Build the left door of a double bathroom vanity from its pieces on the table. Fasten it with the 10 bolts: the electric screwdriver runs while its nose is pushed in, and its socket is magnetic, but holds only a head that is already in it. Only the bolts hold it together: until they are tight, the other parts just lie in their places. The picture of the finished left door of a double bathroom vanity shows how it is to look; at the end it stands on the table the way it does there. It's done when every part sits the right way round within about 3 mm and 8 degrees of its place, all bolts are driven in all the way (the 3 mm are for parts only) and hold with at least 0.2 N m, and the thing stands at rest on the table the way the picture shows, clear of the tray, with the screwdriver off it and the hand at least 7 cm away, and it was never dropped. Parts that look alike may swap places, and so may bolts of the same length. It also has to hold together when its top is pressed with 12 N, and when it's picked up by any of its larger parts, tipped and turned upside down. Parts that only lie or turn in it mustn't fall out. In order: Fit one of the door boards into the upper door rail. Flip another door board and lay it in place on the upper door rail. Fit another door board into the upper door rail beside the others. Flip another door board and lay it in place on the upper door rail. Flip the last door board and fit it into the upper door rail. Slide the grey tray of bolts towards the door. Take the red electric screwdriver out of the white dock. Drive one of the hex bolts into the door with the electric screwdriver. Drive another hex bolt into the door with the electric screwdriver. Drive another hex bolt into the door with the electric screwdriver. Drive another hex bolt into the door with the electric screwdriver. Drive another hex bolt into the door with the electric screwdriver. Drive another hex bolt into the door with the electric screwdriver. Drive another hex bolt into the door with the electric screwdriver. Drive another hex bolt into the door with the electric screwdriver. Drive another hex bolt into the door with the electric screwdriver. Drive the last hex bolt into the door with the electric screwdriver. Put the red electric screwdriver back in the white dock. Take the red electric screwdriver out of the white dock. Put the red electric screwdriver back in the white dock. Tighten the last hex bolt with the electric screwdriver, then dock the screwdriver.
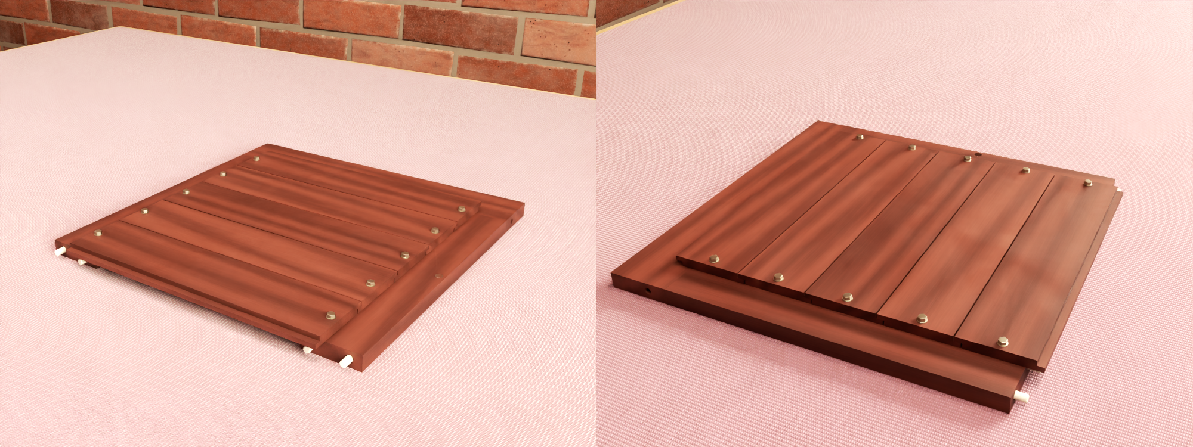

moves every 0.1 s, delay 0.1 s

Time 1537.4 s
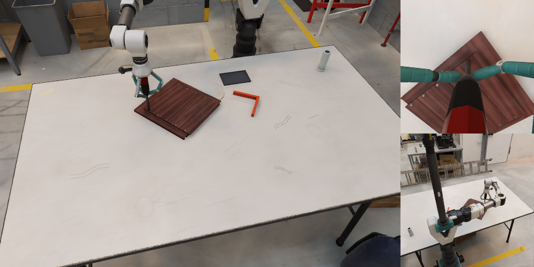C549 R441731506500600498526502596017t500485666i514507666m489510666e436650596

hold
Ri484500492
hold
hold
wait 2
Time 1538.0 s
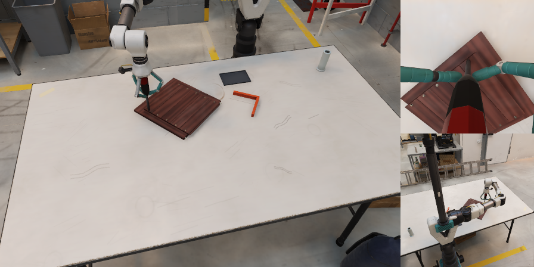C549 R441731506500600498526502596017t500485666i514507666m488509666e436650596

hold
Ri484501492
hold
hold
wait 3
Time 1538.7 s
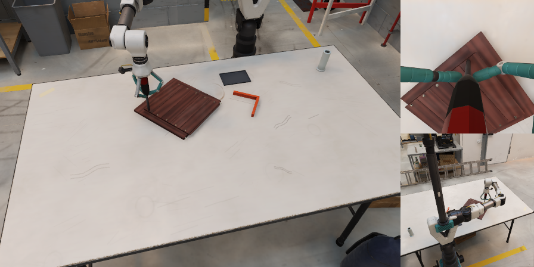C549 R441731506500600498526502596018t500485666i513508666m488509666e436650596

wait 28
Rt500511493
hold
hold
hold
hold
hold
hold
hold
hold
R501503502
R501500502
R502497502499500501500
R505495503498500504500
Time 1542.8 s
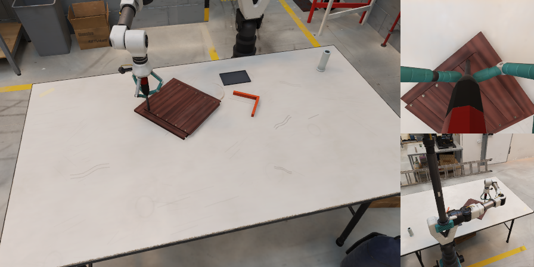C549 R441731506500600498526502596018t500485666i513509666m487509666e435650597

R508495504497500508500
R513497506495500512500
R516498507493500516500t500512493m511483489
R519500508492500518500i487498493m512484489
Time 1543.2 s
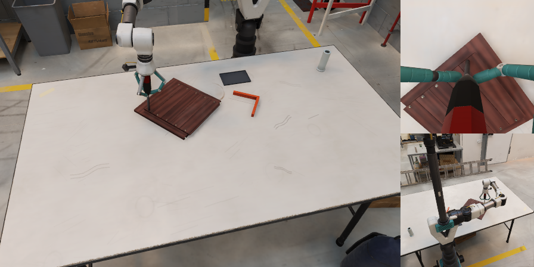C549 R442730507491599495526507596018t500485666i511510666m486508666e435650598

R519501508492500519500
R518501508492500519500i487497493
R517500507492500517500
R514497506493500514500i488497493
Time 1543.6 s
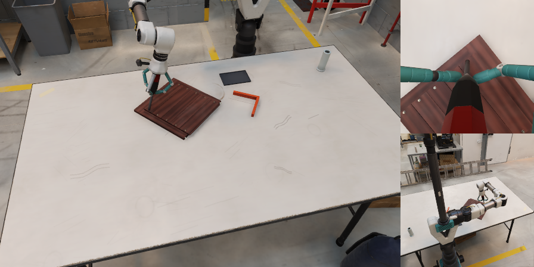C549 R446731508470595487523520595018t500484666i511510666m486507667e434650600

R511491504495500510500
R507485502498500505500i489496493m513486490
R503479501501500497500i490495493
R500474501505500488500m515487489
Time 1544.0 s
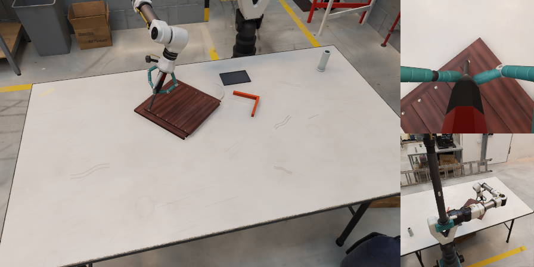C549 R448728509461590483520527594018t500484666i510510666m484506667e434649599

R497470501508500481500
R496470500509500477500
R497471499509500476500i491494493
R497473499509500476500
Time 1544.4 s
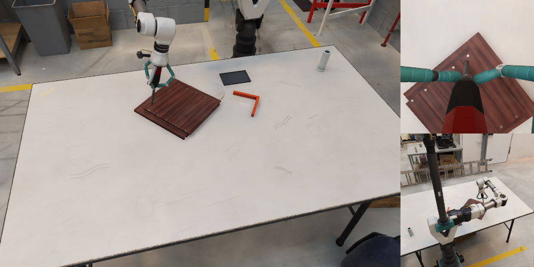C549 R449721509478597490525516596018t500484666i510510666m484506667e434649601

R498477500507499480500m516488489
R499484501505499487500m516488488
R501491501
Rt500513492i491494493
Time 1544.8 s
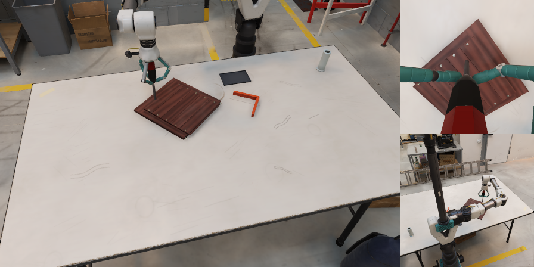C549 R449715509499600497526503597018t500484666i510510666m485506667e434648600

Rm516488488
hold
Ri492493493m517488488
hold
hold
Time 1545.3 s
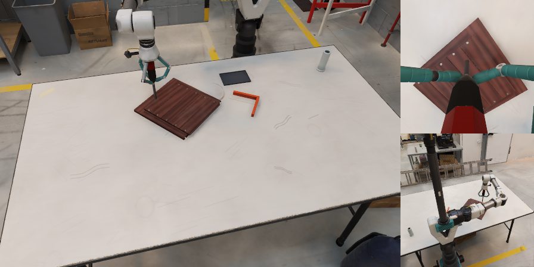C549 R449714509500600497526502597018t500484666i510509666m485507667e435648599

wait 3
Ri491492493m517488488
hold
Rm517489488
Rt500512493i492492494
Rt500513492
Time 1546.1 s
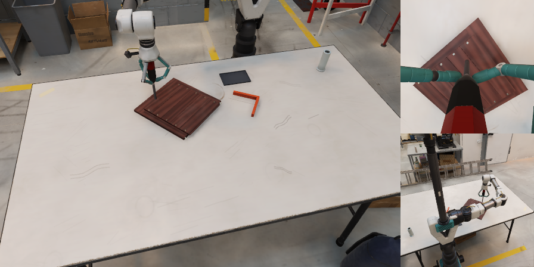C549 R449714509500600497526503597018t500484666i511509666m485507667e435648599

Rm517488488
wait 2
R501492502m516489488
R501480502
R505468503500498500500i491492493
R514461507500495500500m517489488
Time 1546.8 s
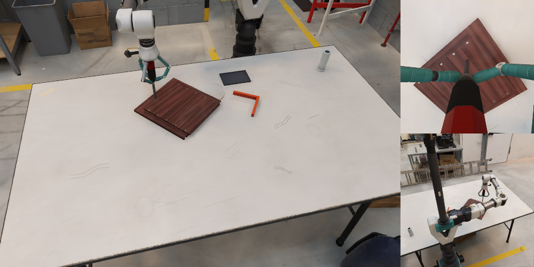C549 R449713509500600497526503597018t500484667i511508666m486507667e435648599

R527464512500489501500
R540474517500484501500i492491493
R549485521500480501500
R555493524501477500500
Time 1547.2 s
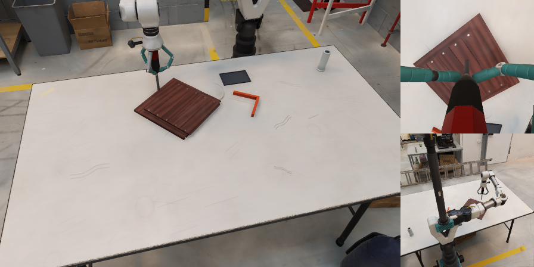C549 R456702511500600497517503599018t500484667i512508666m486507667e435647599

R557496525501476500500
R558497525501476500500
R558497526500476500500
R558498526500476500500
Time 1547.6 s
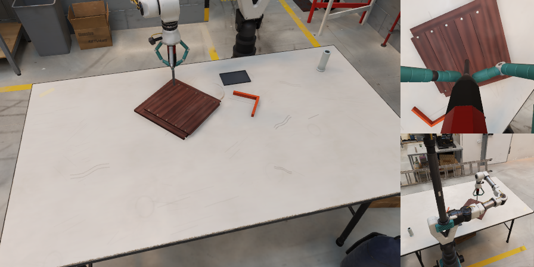C549 R473701518499600497491503600018t500484667i512508666m486507667e435647598

R558498526501476500500
R557498525501476500500e507497485
R557497525501475500500
R557497525501475499500i492491493
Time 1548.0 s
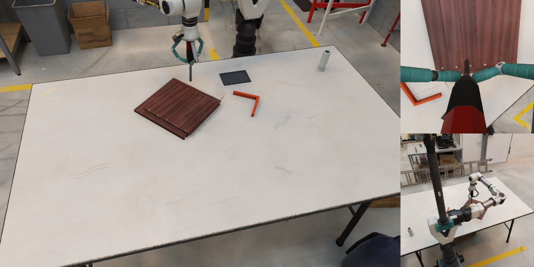C549 R494701527499600497462502592018t500484667i512508666m486507667e437647592

R557497525501476499500e512497478
R557497525501476500500
R557497525500476500500
R557498526500476500500e519496470
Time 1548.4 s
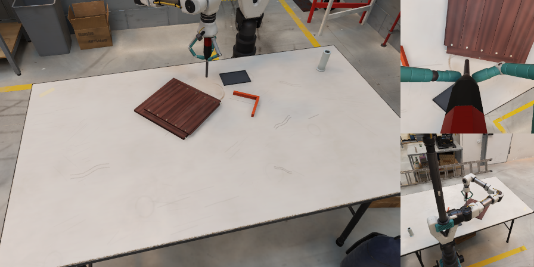C549 R510701533500600498441502581018t500484667i512508666m486507667e441646586

R557498525500476500500
R556497524501476500500
R556496524501476500500i492491493
R556497525501476500500
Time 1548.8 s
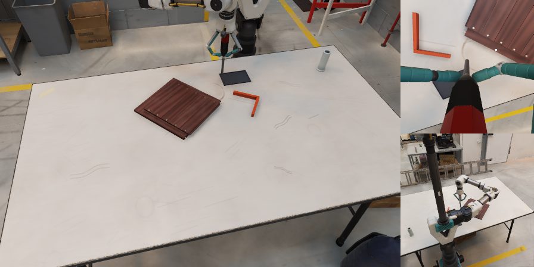C549 R528701540500600498422501562018t500484667i512507666m486507667e448645574

R557498526501476499500m516490489e536495464
R558498525501476499500
R558497525500476499500
R558496526500476500500
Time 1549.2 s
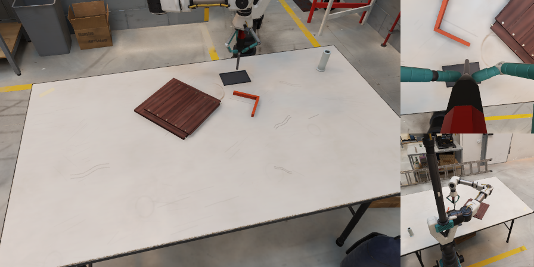C549 R546701548500600499408501539017t500484667i512507666m486507667e461643561

R557496527500476500500
R557498526500476500500
R557498524501476499500
R557498524501476499500
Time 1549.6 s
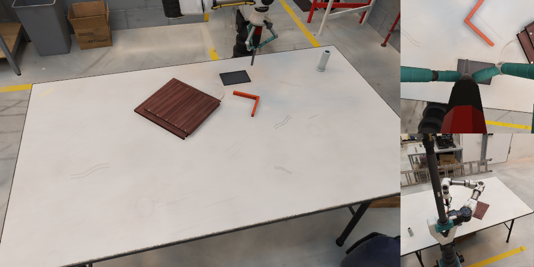C549 R565700555500600499401500513017t500484667i512507666m486507667e478641549

R557498525501476499500
R558498526500476499500e561496483
R558498525500476499500
R558498525500476500500
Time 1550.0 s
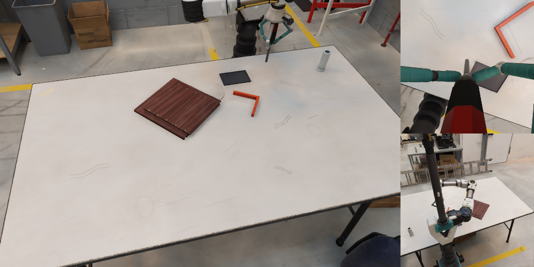C549 R583701562501600500401501486017t500484667i512507666m486507667e498641541

R557499525500476500500
R557498525500476500500
R557497525500476499500i492491494
R556497525500476499500
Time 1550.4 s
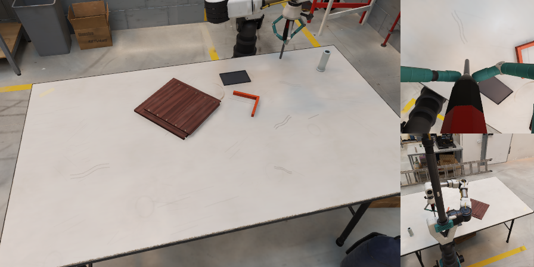C549 R604701570500600501410500457017t500484667i512507666m486507667e526639537

R556497525500476499500
R557498524501476499500i492491493
R557499524501475499500
R557498525500476499500
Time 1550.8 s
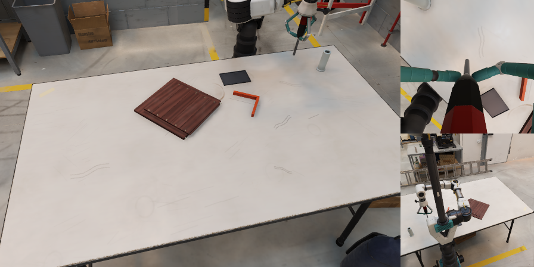C549 R619700576500600501422501437017t500484667i513507666m487507667e541639538

R557498525500476499500
R557497525500476499500
R558498525500476499500
R557498525500476499500
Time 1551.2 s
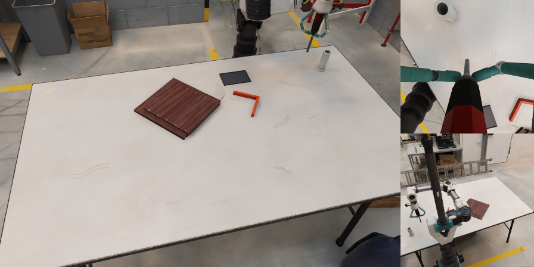C549 R638700583500600502442501419017t500484667i513507666m487507667e560639544

R555498524500477498500
R550498522500479498500
R539498518500483498500
R524498511500489499500
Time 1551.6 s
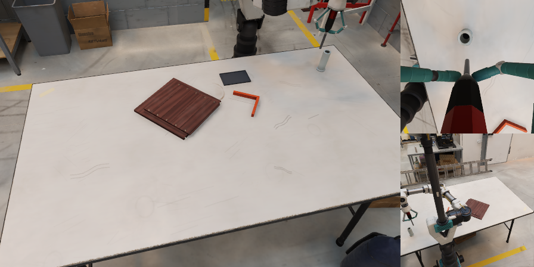C549 R656700589500600502465502406017t500484667i513507666m487507667e576638552

hold
hold
R499498501m515489489
hold
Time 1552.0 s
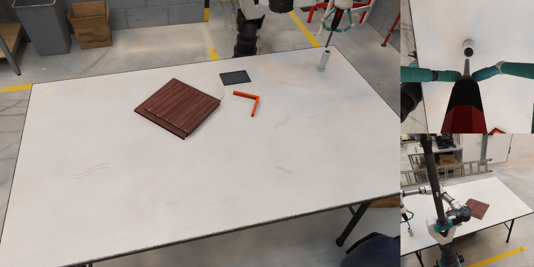C549 R662700592500600503474502403017t500484667i513507666m487507667e582638556

hold
hold
hold
hold
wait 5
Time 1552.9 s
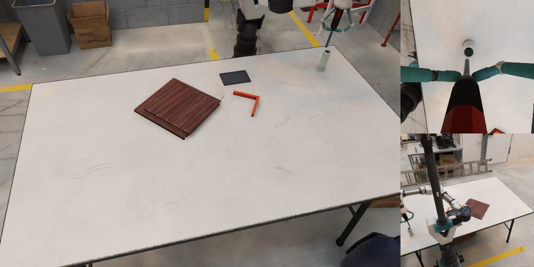C549 R662700592500600503474503404017t500484667i513507666m487507667e582638556

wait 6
R501499501i492491494m513490491
R504504502t500511493i493492494m512491491
R508511502t500511494i494492495m511491492
R510516502t500510494i495493495m510492492
R510519501i495493496m510492493
R507519500t500510494i496494496
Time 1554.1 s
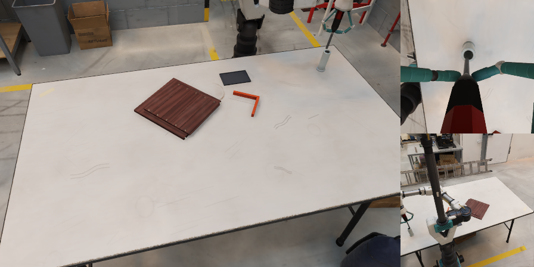C549 R665704592500600503474503403018t500483667i513506667m486507667e584641557

R504519501
R501519501m509492493
R500520501t500509495
R499523501
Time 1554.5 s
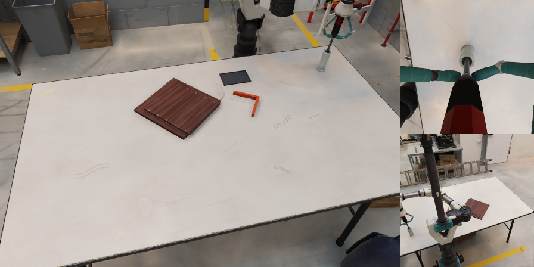C549 R666710592500600503474502403018t500483667i513506667m486507667e584643557

R499526501
R499528501
R499528501
R499528501
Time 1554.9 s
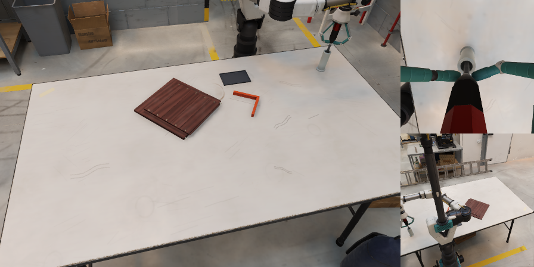C549 R666719592500600503474502404018t500483667i513506667m486506667e584648557

R499527501
R500518501
hold
R500501501
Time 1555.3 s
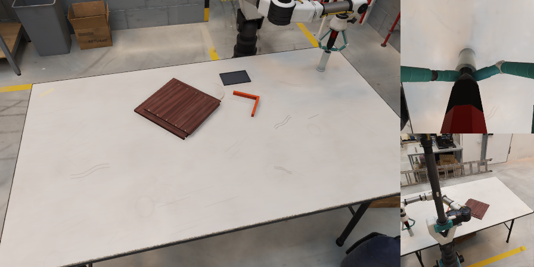C549 R666728592500600503474502404018t500483667i513506667m486506667e584652557

R499499501
Rm509493494
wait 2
R500499502
R500501502i496495496
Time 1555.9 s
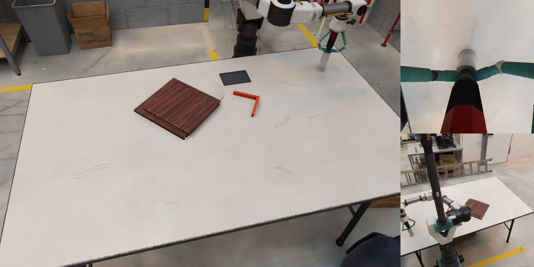C549 R666729592500600503474502404018t500483667i513506667m486506667e584653557

R500503501
R499504501
R499504500
R499504501
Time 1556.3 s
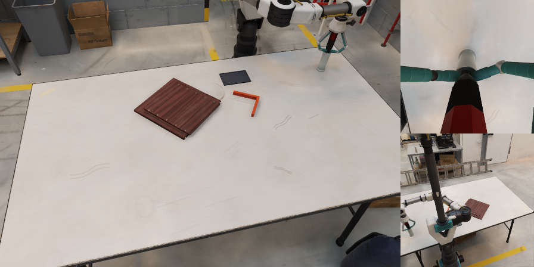C549 R666730592500600503474502403018t500483667i514506667m486507667e584654557

R499504501
R499504501
R499504501
R499498501
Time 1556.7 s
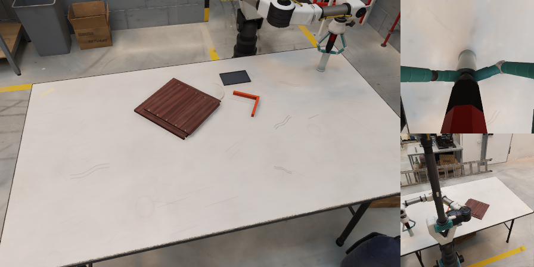C549 R666731592500600503474503404018t500483666i514506667m486507667e584654557

hold
hold
hold
hold
R500498501
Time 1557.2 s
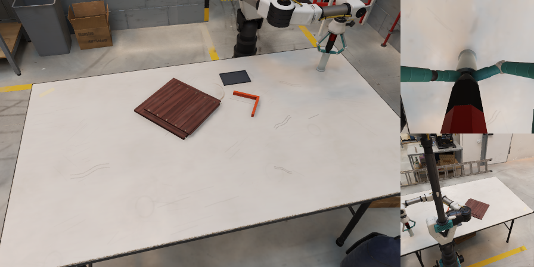C549 R666731592500600503474503404018t500483667i514506666m486507667e584654557

hold
R500499501t500505497i497497498m505496496
Rt500501500i499500500m501499500
Rt500499500i501500500m499500500
R499498501t500498500i502500500m499500500
Rt500498499i502501499m498501499
Rt500498499i502501499
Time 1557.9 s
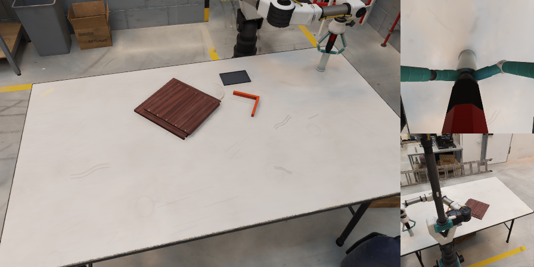C549 R666731592500600503474503404023t500481667i516507667m485508668e584654557

Rt500495500i504503499m495503499
Rt500496500i504504500m495504500
Rt500497500
Rt500500501i501501501m500501501
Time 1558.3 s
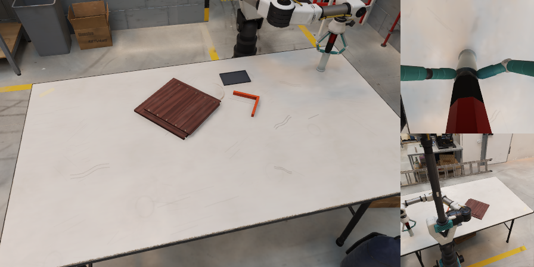C549 R666731592500600502474502403035t500475667i520511667m479512667e584654557

Rt500496500i505503500m496503500
Rt500496500
Rm496502500
hold
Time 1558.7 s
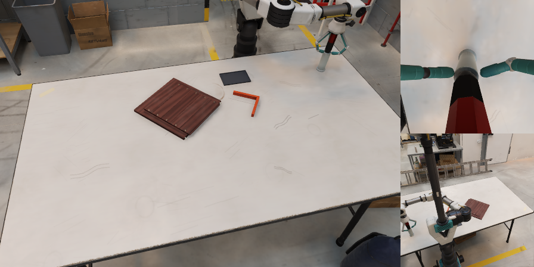C549 R666731592500600503474502403046t500471667i526515667m475515667e584654557

hold
R500499501
R500497501t500495512i504502512m495503512
R500492501t500494513i505503513m495503513
R500487501t500496508i503502508m497502508
R500483501t500494516i505503516m495503516
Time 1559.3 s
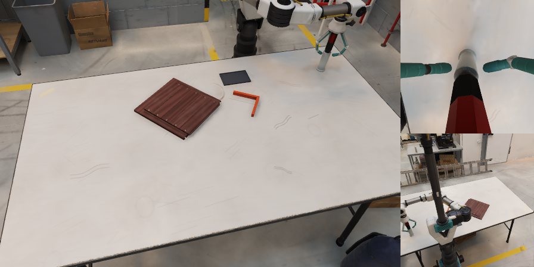C549 R666730592500600503474503404057t500465679i531518679m469518679e584654557

R500482501t500495513i504502513m496502513
R500481501t500496514i505503515m494503515
R500480501t500498508i501501508m499501508
R499479501t500493505i505503505m495503505
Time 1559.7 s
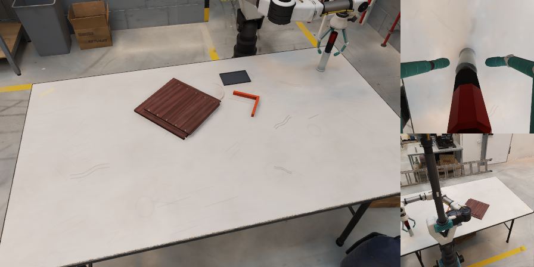C549 R666724592500600502474502404072t500459696i537521696m462522697e584651557

R499478501t500496502i502501502m499501502
R500478501t500492500i506504500m494503500
R500474501t500489500i510505500m491505500
R500468501t500486500i513507500m487507500
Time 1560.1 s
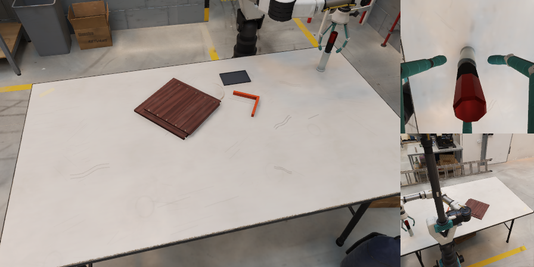C549 R666718592500600502474502404085t500450699i542525699m458524700e584647557

R500459501m491505500
R500451501
R500446501i501501500
R501443501e500464506
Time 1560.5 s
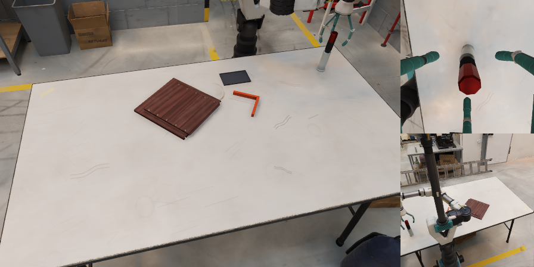C549 R666705592500600503474503403109t500439700i553530699m447530700e584641557

R501444501e499460508
R500449501
R500459502e498467508
R499475502
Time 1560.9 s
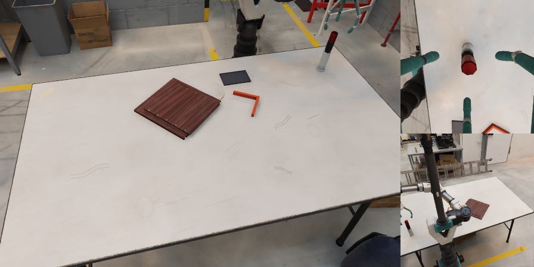C549 R666688592500600502474502404109t500439700i553531699m447530700e584629560

hold
hold
hold
hold
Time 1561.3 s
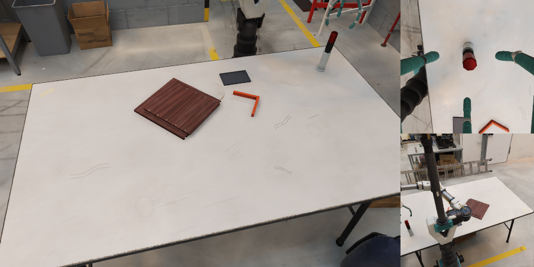C549 R666684592500600503474503403109t500439700i553531699m447530700e584624561

hold
hold
R500499501
hold
